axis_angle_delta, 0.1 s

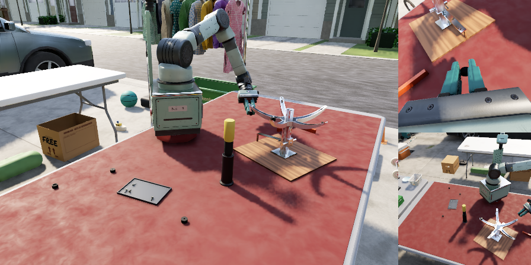R 373 21 89, -9 -85 -52, -99 10 -1, 18. Camera -134 -1239 548, 18 90 -40, 98 -19 1

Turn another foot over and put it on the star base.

position: 0.7 -1.9 4.5; rotation: 0.98 -0.19 -0.09 8.6; gripper: 1.4
